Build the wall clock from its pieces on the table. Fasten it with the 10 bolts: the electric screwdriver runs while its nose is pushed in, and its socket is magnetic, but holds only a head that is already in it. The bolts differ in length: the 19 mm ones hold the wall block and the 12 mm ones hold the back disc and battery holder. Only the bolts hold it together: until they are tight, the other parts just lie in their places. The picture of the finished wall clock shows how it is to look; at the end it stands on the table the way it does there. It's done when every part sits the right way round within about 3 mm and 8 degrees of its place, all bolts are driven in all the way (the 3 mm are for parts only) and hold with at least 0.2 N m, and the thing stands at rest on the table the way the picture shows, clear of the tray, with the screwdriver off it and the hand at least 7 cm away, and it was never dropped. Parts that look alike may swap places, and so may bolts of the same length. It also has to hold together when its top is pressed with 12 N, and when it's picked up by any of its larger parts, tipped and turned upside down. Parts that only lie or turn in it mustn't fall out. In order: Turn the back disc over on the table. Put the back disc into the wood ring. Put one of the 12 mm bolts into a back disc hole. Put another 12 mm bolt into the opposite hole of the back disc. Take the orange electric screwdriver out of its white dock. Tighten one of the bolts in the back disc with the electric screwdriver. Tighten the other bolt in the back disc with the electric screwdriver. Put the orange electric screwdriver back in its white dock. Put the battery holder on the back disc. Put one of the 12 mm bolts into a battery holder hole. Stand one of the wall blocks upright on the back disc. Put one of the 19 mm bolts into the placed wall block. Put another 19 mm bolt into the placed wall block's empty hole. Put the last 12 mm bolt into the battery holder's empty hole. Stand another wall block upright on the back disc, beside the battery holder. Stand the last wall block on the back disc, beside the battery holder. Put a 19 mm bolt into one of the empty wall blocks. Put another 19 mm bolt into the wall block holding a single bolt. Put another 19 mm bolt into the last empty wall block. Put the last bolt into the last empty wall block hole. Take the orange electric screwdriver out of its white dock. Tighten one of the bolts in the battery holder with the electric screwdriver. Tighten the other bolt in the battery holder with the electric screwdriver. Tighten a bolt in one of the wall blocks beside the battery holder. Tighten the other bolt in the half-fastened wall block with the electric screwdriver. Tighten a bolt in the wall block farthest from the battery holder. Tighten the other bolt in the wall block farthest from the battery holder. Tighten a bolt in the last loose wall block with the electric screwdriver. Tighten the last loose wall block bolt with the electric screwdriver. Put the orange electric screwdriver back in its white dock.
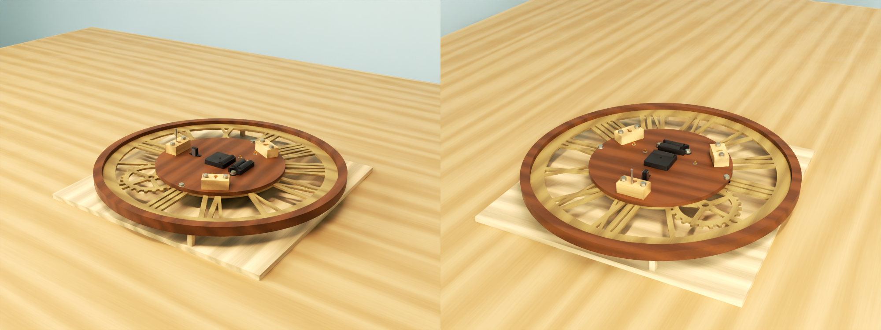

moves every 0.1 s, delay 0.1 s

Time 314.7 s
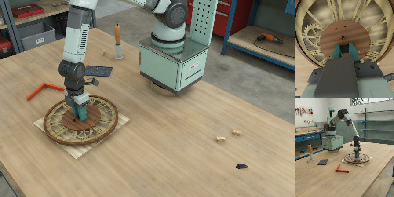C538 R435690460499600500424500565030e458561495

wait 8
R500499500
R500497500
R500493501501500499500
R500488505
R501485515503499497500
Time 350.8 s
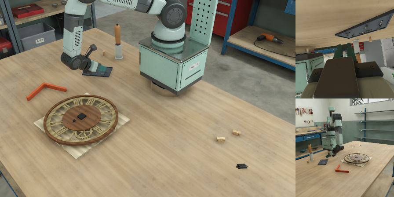C538 R448685552548557566419500559018e444572515

R509508519507509494500
R506507512505506496500
R503505507503503497500
R502502503
hold
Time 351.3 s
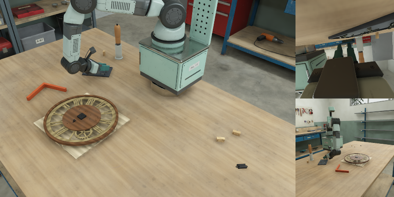C538 R451688560561545565427500568018e440584519

hold
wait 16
R500501500500500500503
R499503501
R498506502
R498509503500500500496
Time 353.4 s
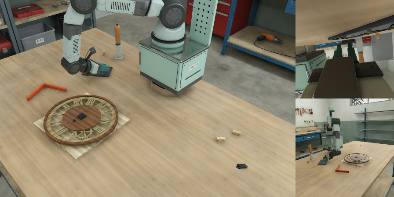C538 R451689560561545565427500568021e440584519

R498510504
R499509502
R500507501
R500504500
R499502500
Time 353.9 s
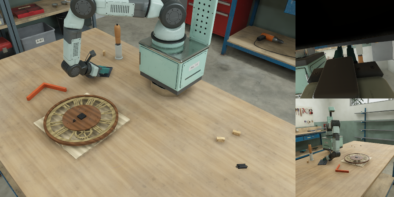C538 R450694561561545565427500568017e439589520

hold
hold
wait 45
R501502500500501500483
hold
hold
